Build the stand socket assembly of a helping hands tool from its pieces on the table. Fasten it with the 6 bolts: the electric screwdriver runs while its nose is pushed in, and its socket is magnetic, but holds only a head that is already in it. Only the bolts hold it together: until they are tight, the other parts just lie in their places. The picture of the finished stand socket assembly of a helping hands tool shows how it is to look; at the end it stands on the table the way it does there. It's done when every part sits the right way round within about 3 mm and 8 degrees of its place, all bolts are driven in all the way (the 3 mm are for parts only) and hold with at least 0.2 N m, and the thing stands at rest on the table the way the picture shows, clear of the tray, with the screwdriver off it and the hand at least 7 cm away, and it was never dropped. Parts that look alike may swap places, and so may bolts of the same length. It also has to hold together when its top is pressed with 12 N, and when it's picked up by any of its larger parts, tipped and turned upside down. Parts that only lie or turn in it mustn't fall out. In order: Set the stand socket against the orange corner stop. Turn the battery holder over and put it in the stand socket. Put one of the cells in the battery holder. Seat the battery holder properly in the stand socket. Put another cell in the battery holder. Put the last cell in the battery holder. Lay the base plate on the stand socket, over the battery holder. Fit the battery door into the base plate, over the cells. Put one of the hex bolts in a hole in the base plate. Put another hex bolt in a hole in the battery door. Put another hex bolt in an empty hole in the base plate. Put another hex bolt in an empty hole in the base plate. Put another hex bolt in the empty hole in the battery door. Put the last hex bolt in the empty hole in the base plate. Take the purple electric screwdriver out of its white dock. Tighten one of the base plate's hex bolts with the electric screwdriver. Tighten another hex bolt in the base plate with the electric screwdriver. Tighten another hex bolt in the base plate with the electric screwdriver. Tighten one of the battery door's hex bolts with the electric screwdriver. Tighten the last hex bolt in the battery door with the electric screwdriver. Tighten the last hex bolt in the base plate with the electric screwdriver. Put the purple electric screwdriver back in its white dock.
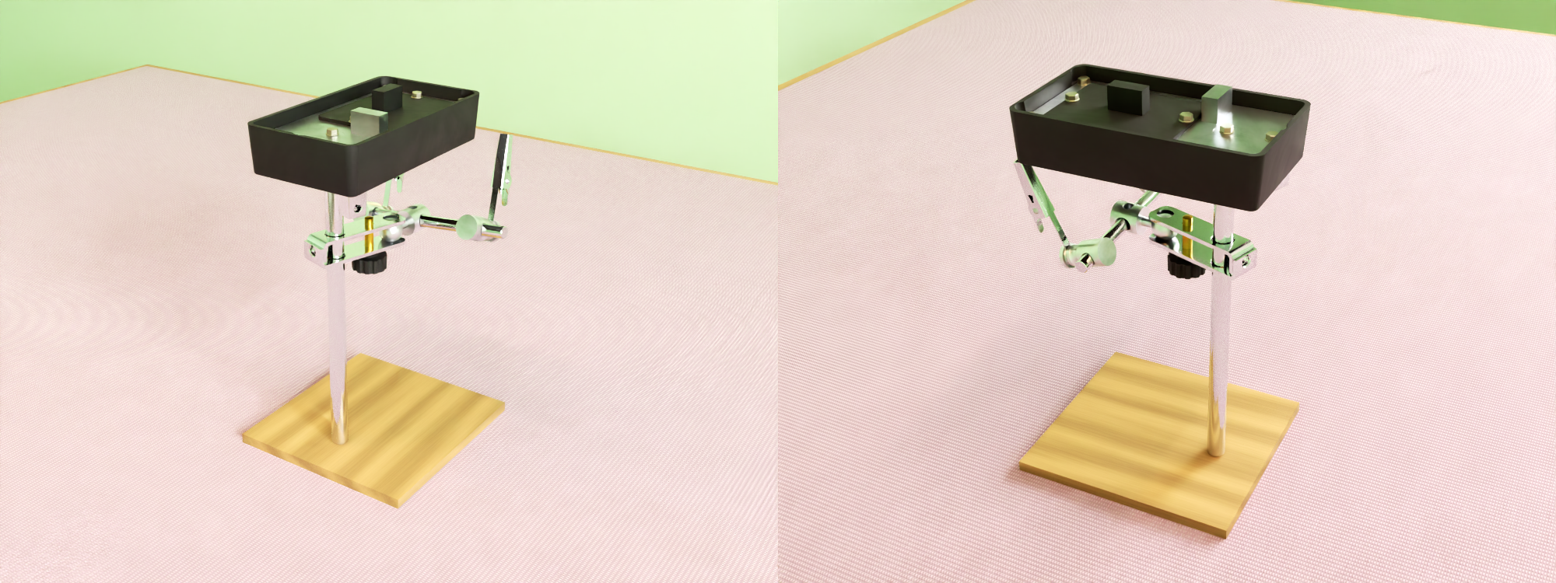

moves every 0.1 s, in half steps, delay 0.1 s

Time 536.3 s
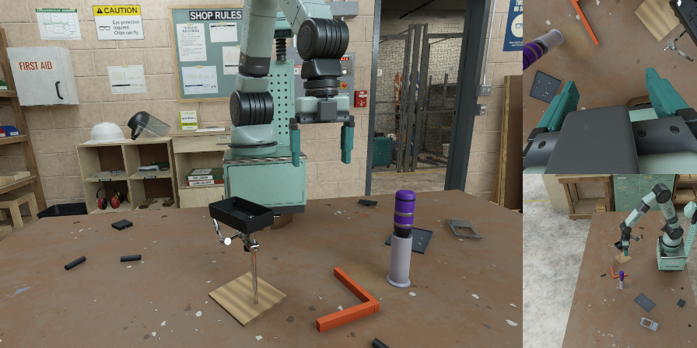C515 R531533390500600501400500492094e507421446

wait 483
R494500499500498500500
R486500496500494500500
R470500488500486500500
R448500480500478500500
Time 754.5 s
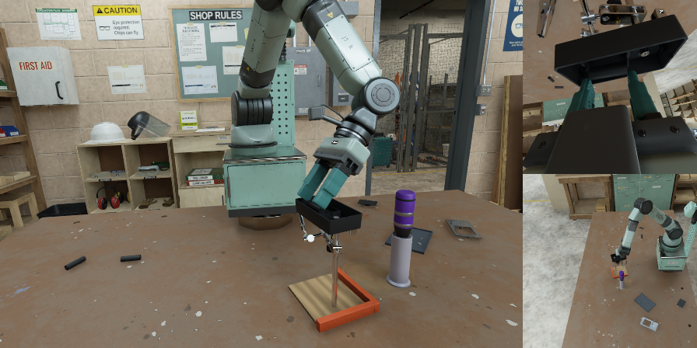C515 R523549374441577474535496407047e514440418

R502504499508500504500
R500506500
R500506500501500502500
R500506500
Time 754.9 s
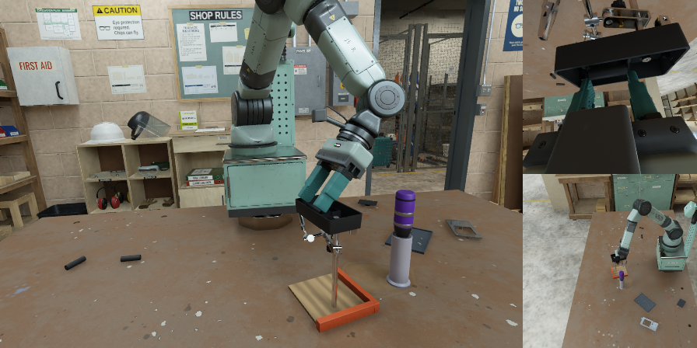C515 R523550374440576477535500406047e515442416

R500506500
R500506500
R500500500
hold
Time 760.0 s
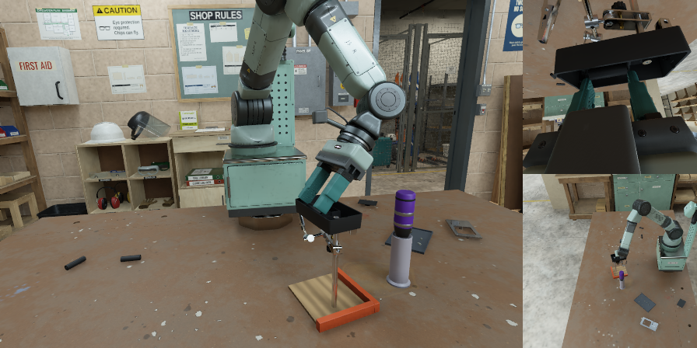C515 R523550374440576477535500406047e515442416

R500500500
hold
hold
hold
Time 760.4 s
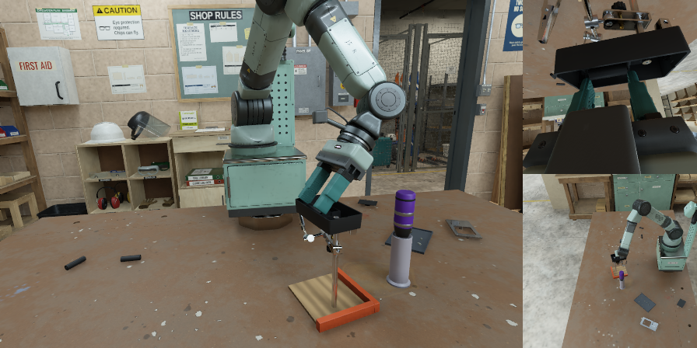C515 R523550374440576477535500406047e515442416

hold
hold
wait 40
R500500500500500500515
R499500498500500500507
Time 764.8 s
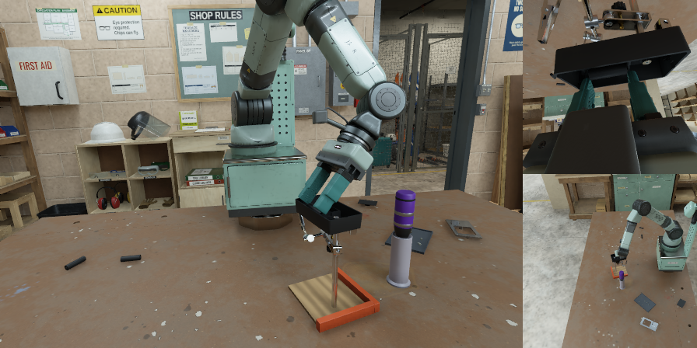C515 R523550374440576477535500406047e515442416

hold
hold
hold
hold
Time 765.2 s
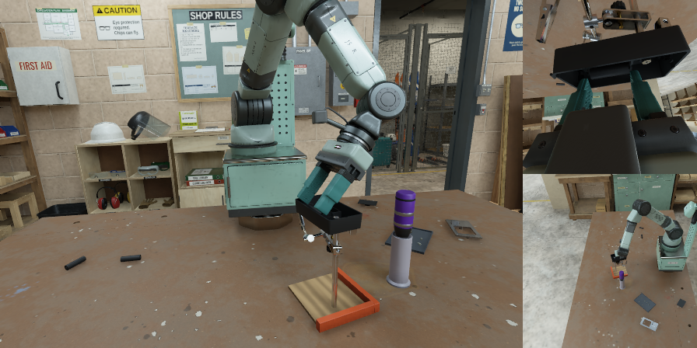C515 R523550374440576477535500406054e515442416

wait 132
R500498500
R500496500500500500507
R503498500500502500500
hold
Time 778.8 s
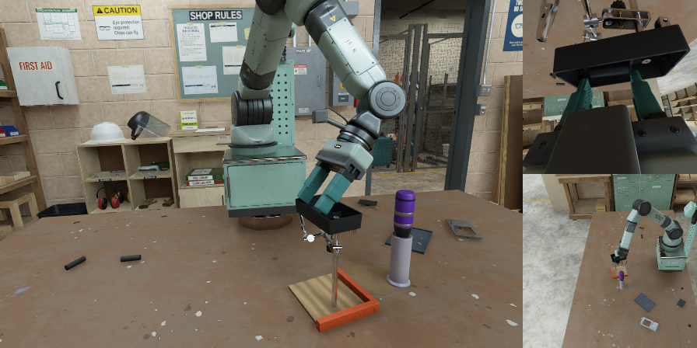C515 R523550374440576477535500406054e515442416

R504500499500502500500
R504498499500502500500
R504498499500502500500
R503500500500502500500
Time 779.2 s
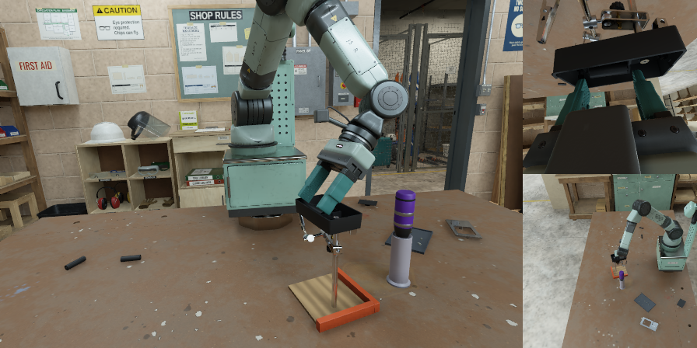C515 R524550374439576478534500406061e515442416

hold
hold
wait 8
R500502500
R500504500
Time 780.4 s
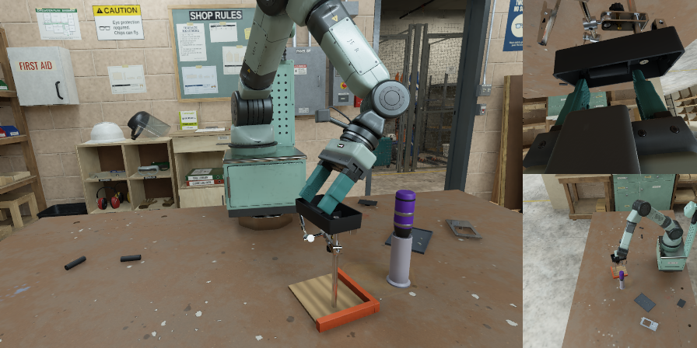C515 R524550374439576479533500406061e516442416

R500504500
R500504500
R500506500
R500506500
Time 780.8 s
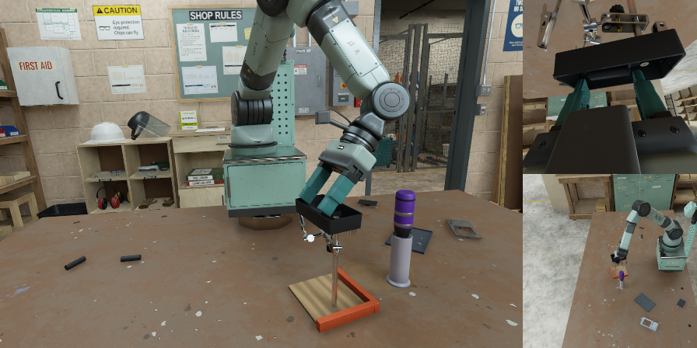C515 R524551374439576479533500406061e516443415

R500506500
hold
R500502500
hold
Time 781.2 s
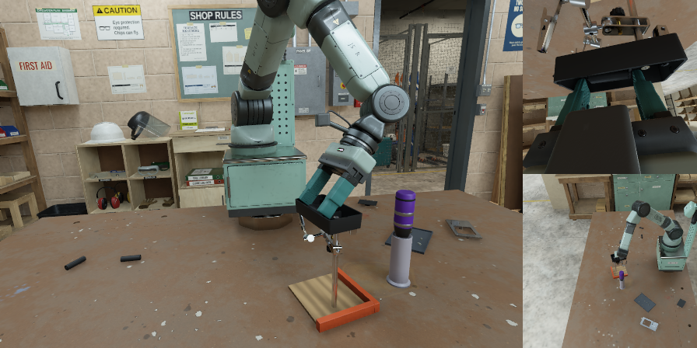C515 R524552374439576479533500406061e516444415

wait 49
R500500500500500500460
R500500500500500500460
R500500500500500500460
R500500500500500500460
R500500500500500500490
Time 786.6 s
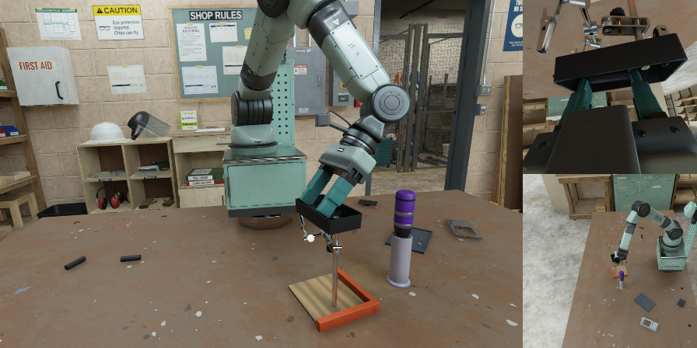C515 R524551374439576479533500406054e516444415

R500500500500500500490
R500500500500500500490
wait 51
R500500500499498498500
R501498502496496498500
R500498503496496498500
hold
hold
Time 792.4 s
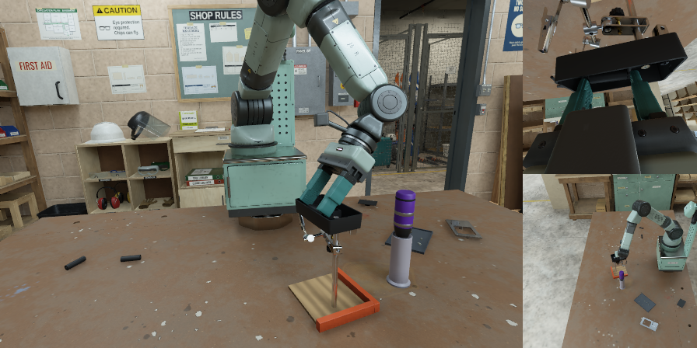C515 R524551374440577476535498406054e516442416

R500500503500498500500
R498500504
R498500504
hold
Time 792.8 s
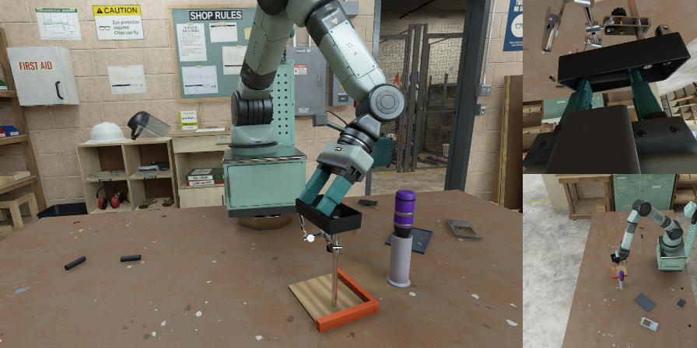C515 R524551375441577475536498407054e516442416

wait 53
R498500501
hold
R500500500502500499500
R500500500503500500500
R500502500504500502500
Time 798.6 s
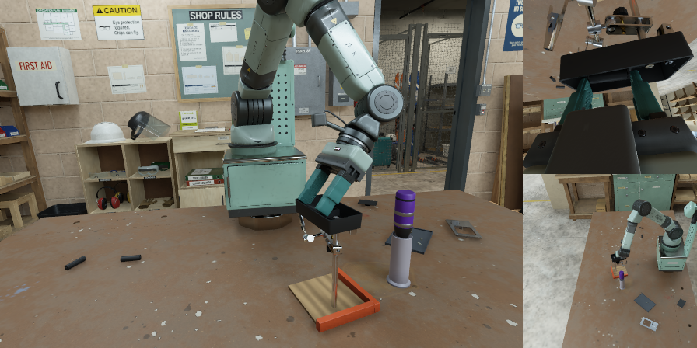C515 R523551375441577476536498407054e515442416

R500502500504500502500
R500502500504500502500
R500500500504500502500
R500502500
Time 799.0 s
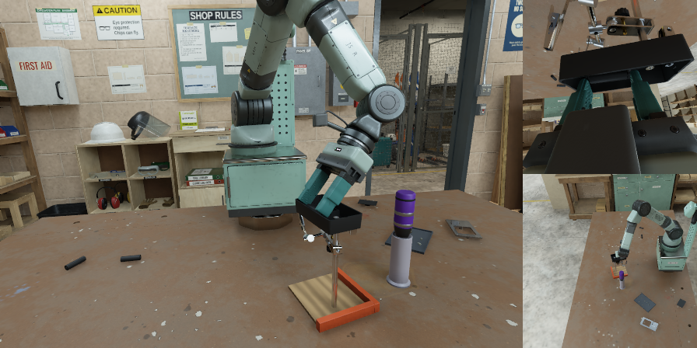C515 R523552375440577478536501407054e516443415

hold
R500500500
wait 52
R498500501500500500514
R498500501500500500505
hold
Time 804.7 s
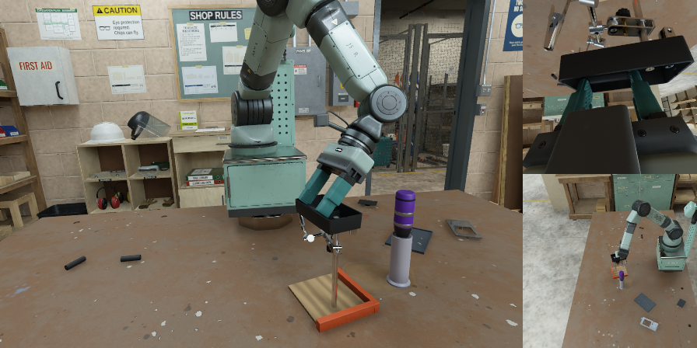C515 R524552375440577479536502407054e516443415

R500500500
hold
hold
hold
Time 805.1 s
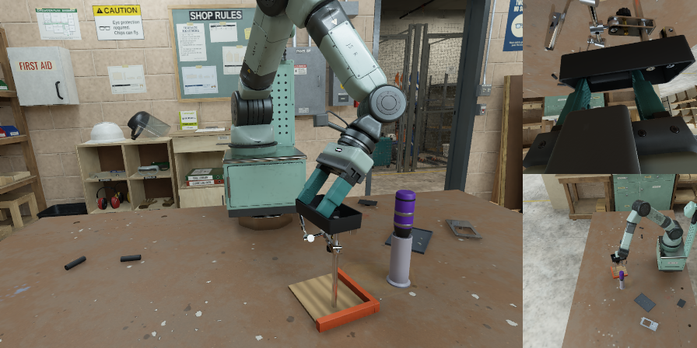C515 R523552375440577479536502407059e516443415

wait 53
R500494500
R500486500
R500476500
R496470501500502500500
R484472505500508500500
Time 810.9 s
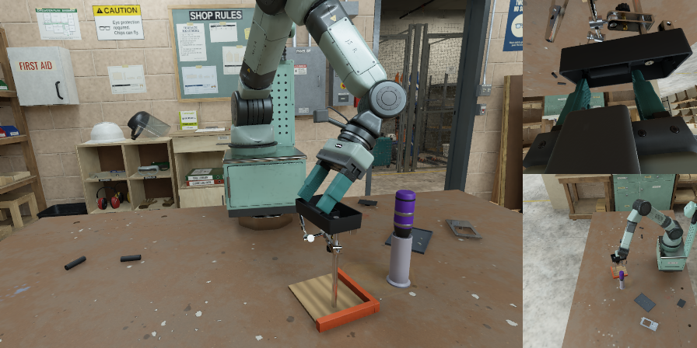C515 R523549375440577479536502407059e515441417

R469476512500514500500
R451492522500522500500
R431506529500530500503
R414524536500538500500
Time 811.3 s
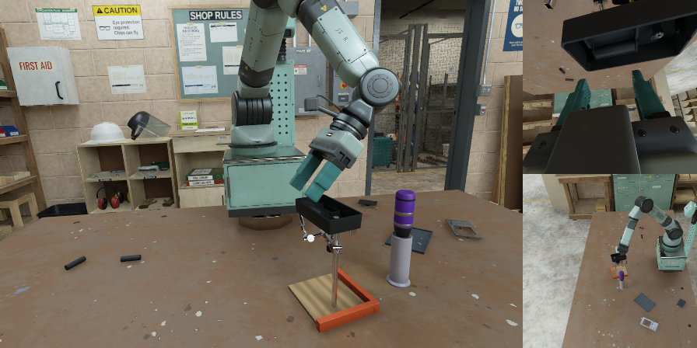C515 R515545378438577486524502403059e510437419

R400532539500542500500
R402536540500544500500
R403536539500544500500
R403540539500544500500
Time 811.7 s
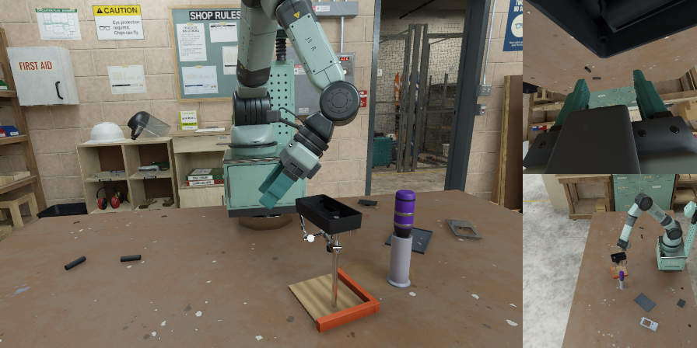C515 R498550385436577502498502400062e504438418

R403542539500542500500
R405542538500542500500e446522474
R402542538500544500500
R405538538500544500500
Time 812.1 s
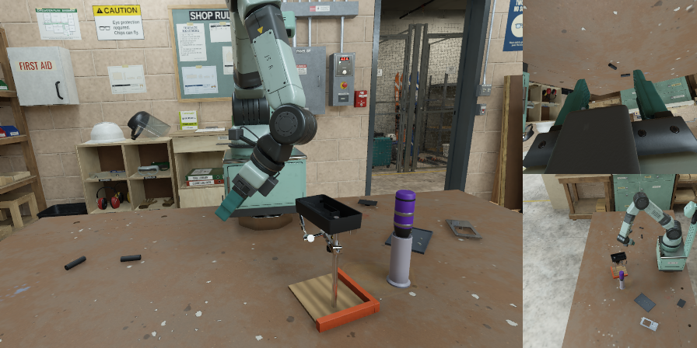C515 R475560394441577524463502407062e491442412

R403538539501544502500
R408538538498542501500
R405538538498542501500
R406538537500542500500
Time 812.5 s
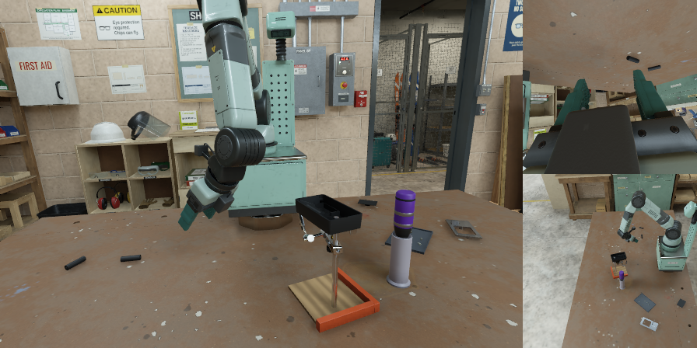C515 R455568403451577542436501423062e478448408

R404538536500544500500
R404538536500542500500e413540500
R404538536498542501500
R407540534498544501500
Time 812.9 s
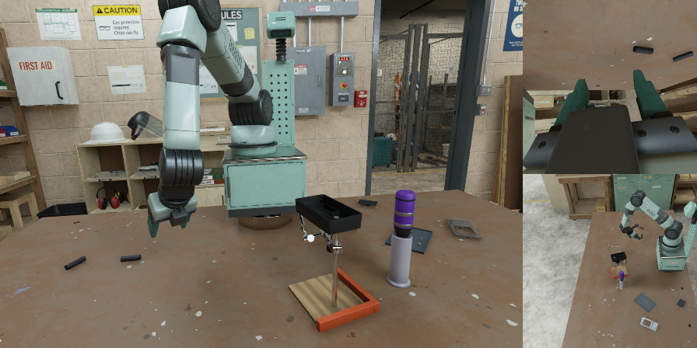C515 R437575409464576554417501444062e465455407

R410540531500542500500
R414540530501540502500
R424536527500534503500
R441532522498526501500
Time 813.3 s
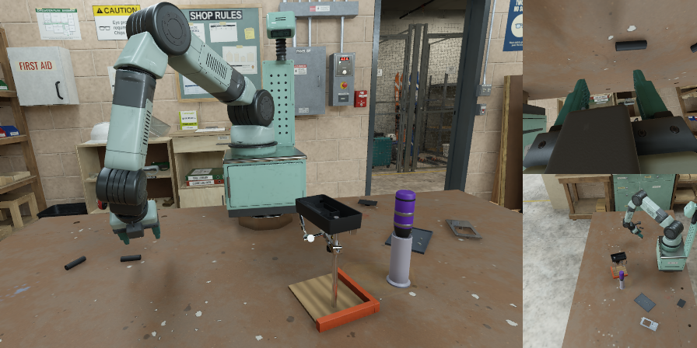C515 R417585417484576563403500475062e444468410

R458528515500518500500
R476520509500512500500
R490512503
hold
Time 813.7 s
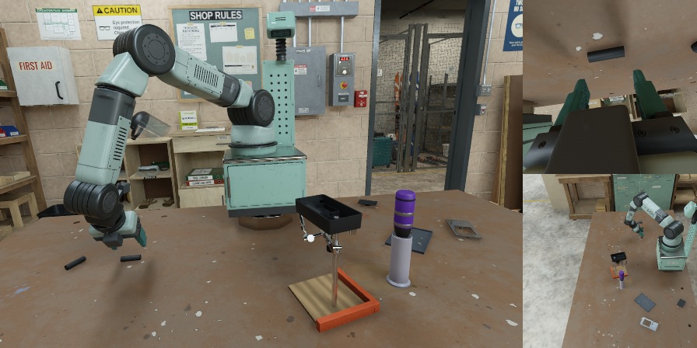C515 R409590420492576564401500487062e439473412

R500502500
hold
hold
R500500500
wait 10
R500502500
R500506500
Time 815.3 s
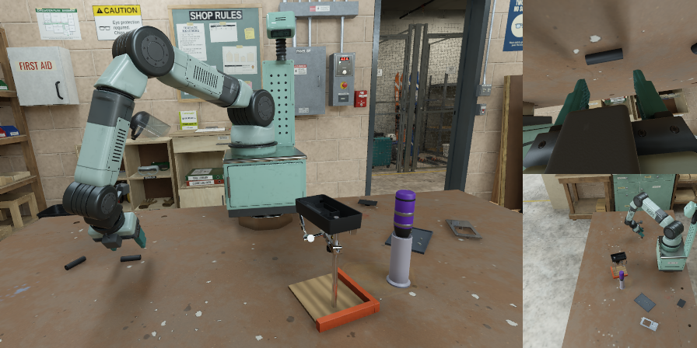C515 R409590420491576564401500487062e439473412

R502512499
R502518499
R502520499
R500518500
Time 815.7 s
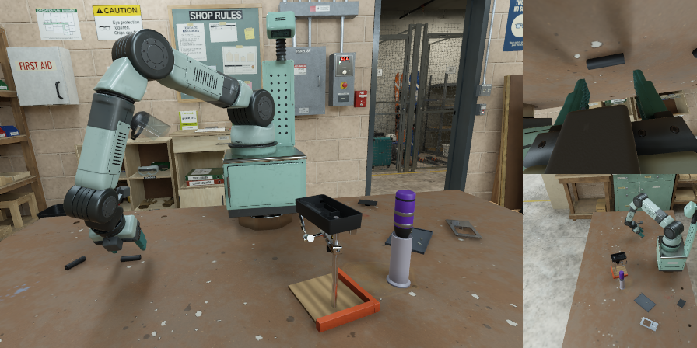C515 R409593420491576564401500487062e438476411

R503514500
R502510499
hold
R500502500
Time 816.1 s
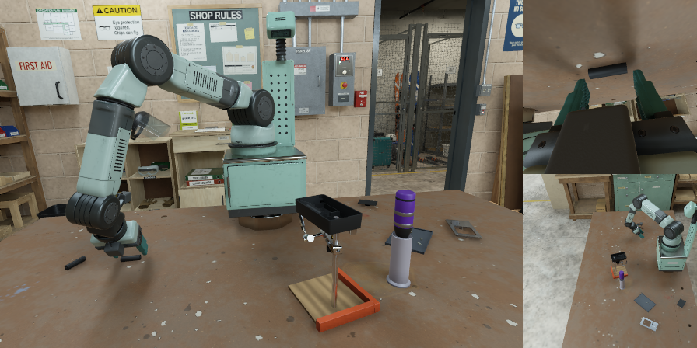C515 R409596420491576564401500487062e438478410

R500500500500500500460
R500500500500500500460
R500500500500500500460
R500500500500500500460
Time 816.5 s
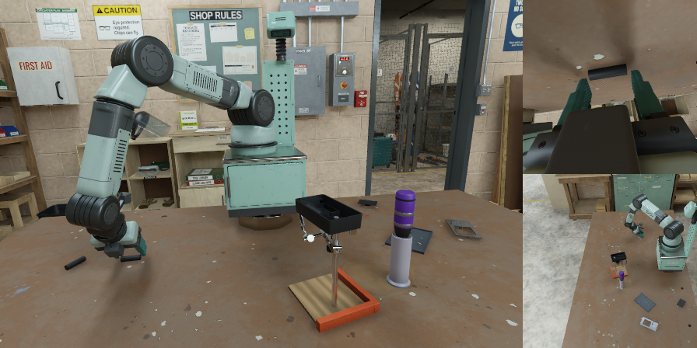C515 R409596419491576564401500487050e438478410

R500500500500500500490
R500500500500500500490
R500500500500500500490
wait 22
R500498500
R500492500
R502484499500502500500
R509470495498504501500
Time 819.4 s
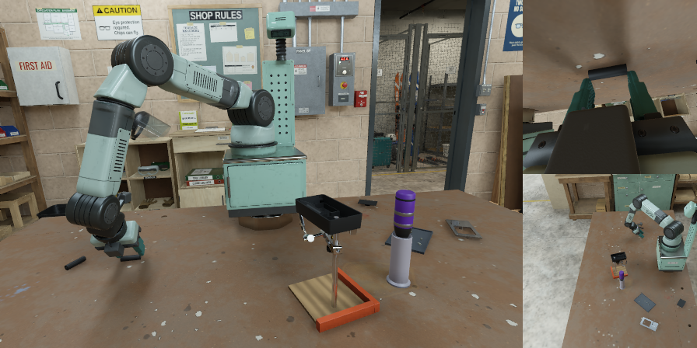C515 R409595419491576564401500487047e438477410

R517458489496506501500e506460513
R527442479496510501500
R536432471494514502500
R551430464491518502500
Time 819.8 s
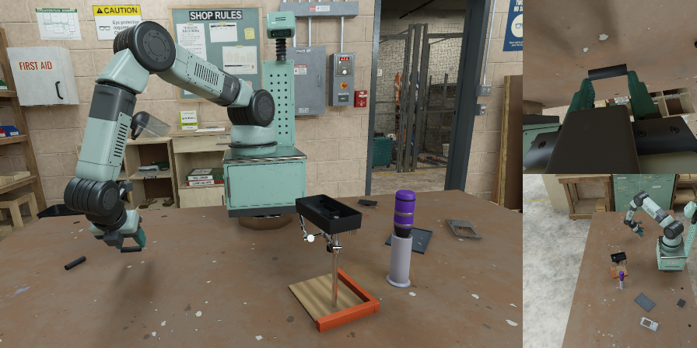C515 R412587417494578562400499491047e440470412

R559426458488522502500
R565426456488524502500
R571426454490524503500
R575430456491524502500
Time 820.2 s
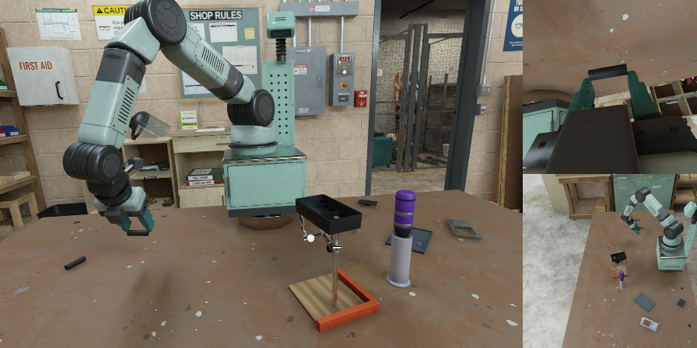C515 R426569407502583556400496508047e449453417

R576434457492526499500
R583434456492528499500
R586440457492528499500
R587444456493528498500
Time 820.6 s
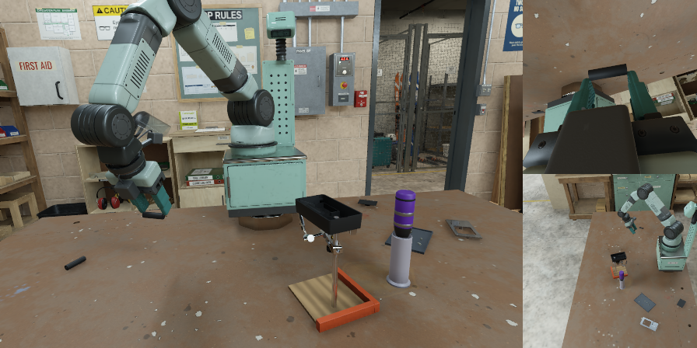C515 R443555398511586549404497527047e458443421

R587452458493528498500
R594458458495530497500e527476512
R595468462496532495500
R600474461496532495500
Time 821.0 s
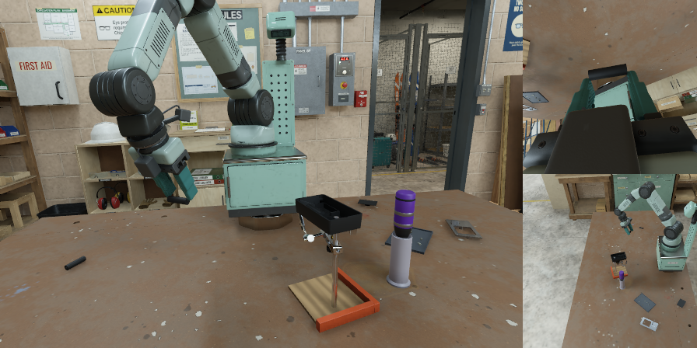C515 R462546389522588542412499547047e465438423

R602480464498530494500
R603484469499532493500
R608488472501532492500
R611494475501532492500
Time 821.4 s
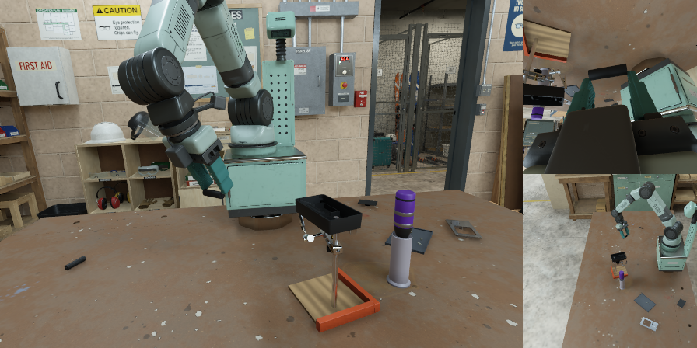C515 R483541382534587535425503566047e471436423

R609500479504532492500
R613500484505532491500
R614498488507532489500
R610496494510530490500
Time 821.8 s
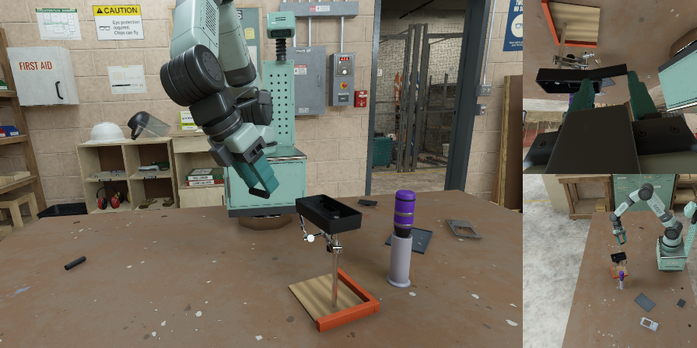C515 R504541379545585529440504580047e476436421

R604496499510528490500
R594500502510524490500
R576506506508520491500
R557510503508516494500e504508489
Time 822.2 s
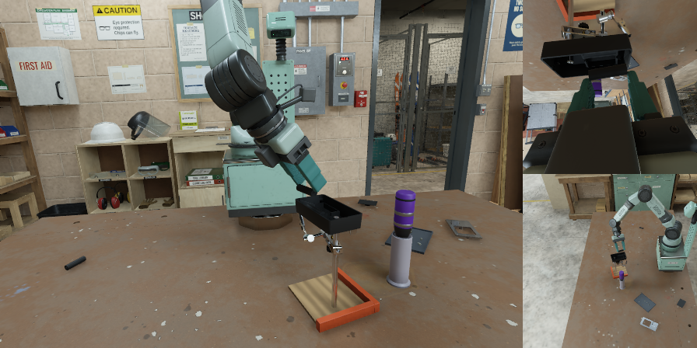C515 R526541378556579525457502590047e481436420

R535512502505510496500
R516512500
R506510501
hold
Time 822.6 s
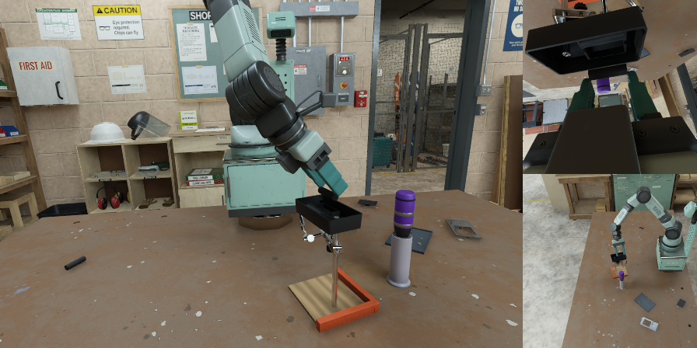C515 R535543379560576524464499593047e482438417

R498500501500502500500
hold
R500500500500500500500
hold
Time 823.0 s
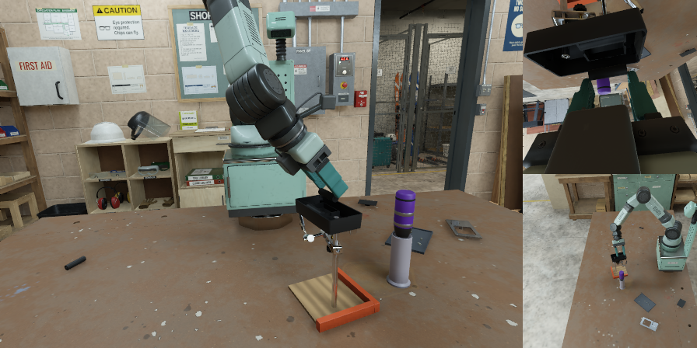C515 R534543379560576523465499594047e482438417

hold
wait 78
R500504500497500500500
R498508501493500498500
R497512500492500496500
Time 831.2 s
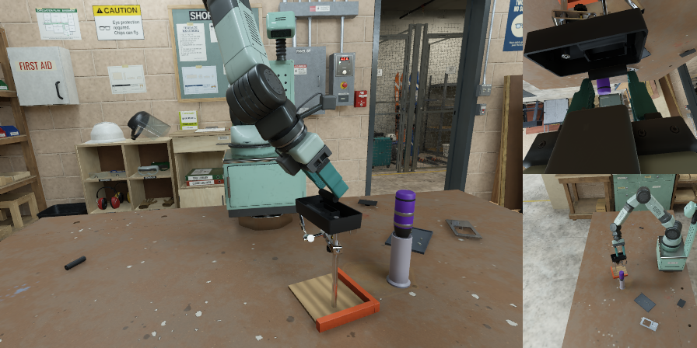C515 R535544379560577522465501594047e482438417

R496516501490500498500
R498516501492500496500
R500512500
R500508500497502500500
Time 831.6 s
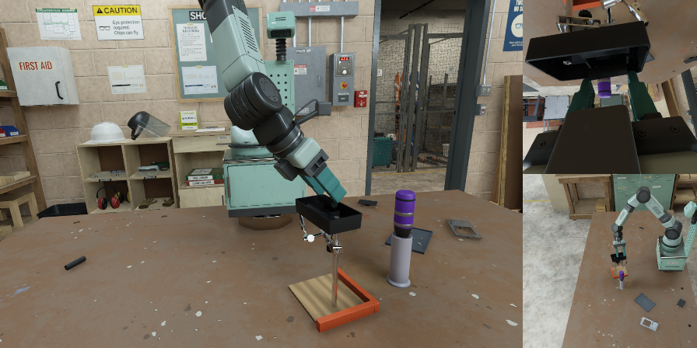C515 R534547379563576518465507593047e479439417

R500504500
R500502500500500500500
hold
hold
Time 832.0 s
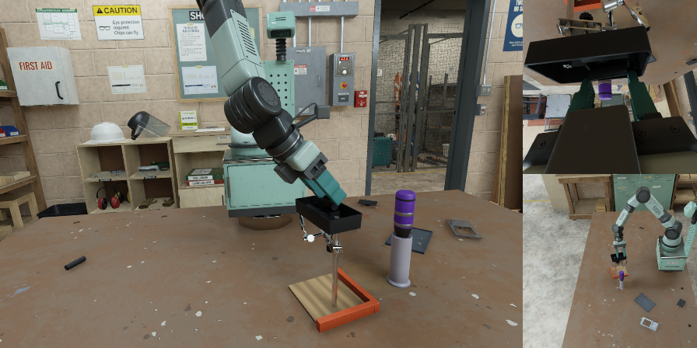C515 R534548379562576517465508593047e479439416

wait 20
R500502503
R499502506
R498504504503500500500
R500504500507500502500
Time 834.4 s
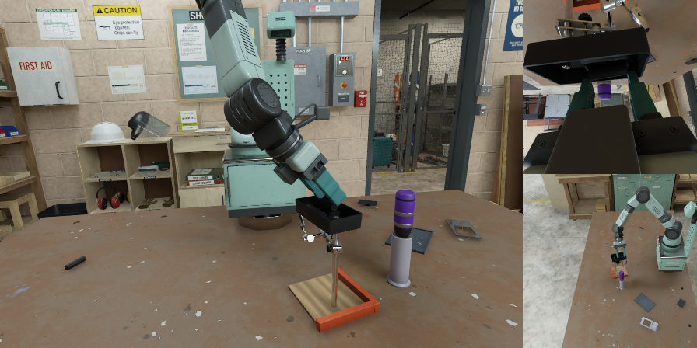C515 R534548380563576517465508593047e479439416

R502506499509500505500
R502506499509500505500
R502504499507500502500
R500504497506500501500
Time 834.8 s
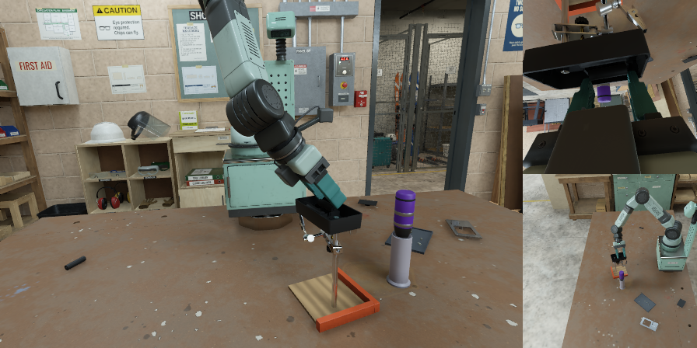C515 R534549379560577521465501594047e481440415

R502506499
R500508500
R500506500
R500500500
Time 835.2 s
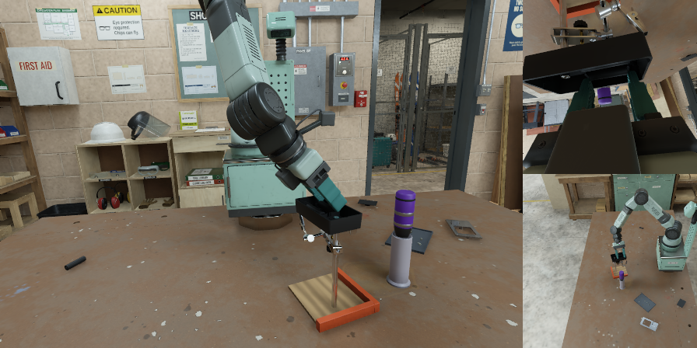C515 R534550379560576523465499594047e481442413

hold
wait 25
R500500500500500500515
R500500500500500500507
hold
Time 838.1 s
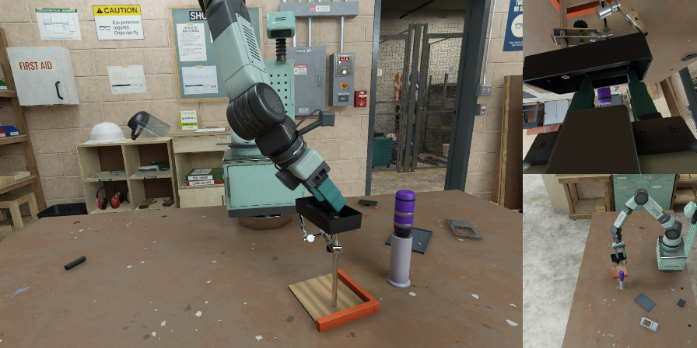C515 R534550379560576523465499594047e481442413

hold
hold
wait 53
R500496500
R500488500
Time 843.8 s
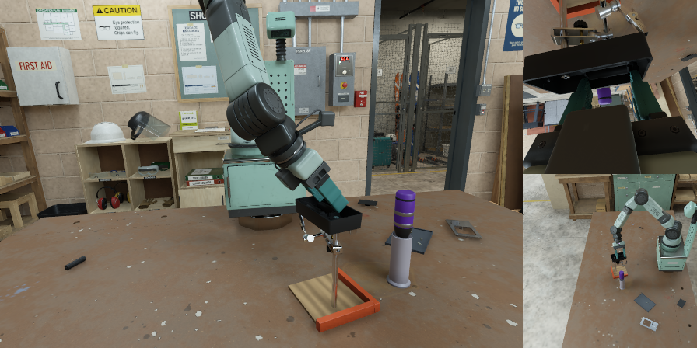C515 R534550379560576523465499594054e481442414

R498480501
R494472502
R478466505500502500500
R462468510500506500500
